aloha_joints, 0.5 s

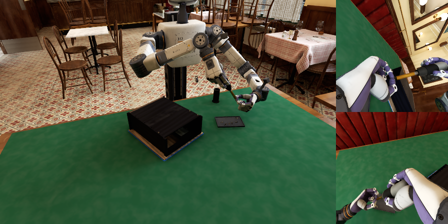R joints 82 25 -64 96 61 -84 107, 614 9 1034, 1 64 -77, 86 -40 -31, 25, tips 15 23 124, 24 61 125, 6 65 126, -10 43 56, -22 42 51. L joints 37 34 -41 76 138 -45 13, 609 81 913, -25 -96 16, -94 28 18, 0, tips 18 -39 106, 20 -51 108, 6 -44 64, -10 -42 58, -22 -41 52. Torso joints 624. Base. Camera 1361 -492 1441, -80 22 -55, 29 96 -4
[0.640, 0.595, -0.708, 1.329, 2.414, -0.793, 0.222, 0.00, 0.018, -0.039, 0.106, 0.020, -0.051, 0.108, 0.006, -0.044, 0.064, -0.010, -0.042, 0.058, -0.022, -0.041, 0.052, 1.425, 0.429, -1.121, 1.667, 1.059, -1.468, 1.861, 0.26, 0.015, 0.023, 0.124, 0.024, 0.061, 0.125, 0.006, 0.065, 0.126, -0.010, 0.043, 0.056, -0.022, 0.042, 0.051, 0.624, 0.000, 0.000, 0.000]

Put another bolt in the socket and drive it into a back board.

[0.649, 0.601, -0.720, 1.340, 2.399, -0.785, 0.234, 0.00, 0.019, -0.043, 0.104, 0.020, -0.047, 0.106, 0.006, -0.044, 0.064, -0.010, -0.043, 0.058, -0.021, -0.041, 0.053, 1.426, 0.430, -1.120, 1.668, 1.061, -1.469, 1.859, 0.10, 0.017, 0.048, 0.116, 0.022, 0.052, 0.123, 0.006, 0.050, 0.120, -0.010, 0.043, 0.056, -0.022, 0.042, 0.051, 0.624, 0.000, 0.000, 0.000]
